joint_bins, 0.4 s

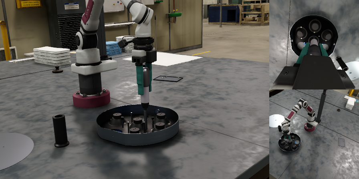R joints 8 33 90 -18 67 -38, 433 -63 153, -1 0 -100, 21 -98 0, 35. Camera 1169 -741 435, -73 63 -27, 66 75 -5

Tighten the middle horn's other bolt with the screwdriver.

128 128 128 128 128 128 1
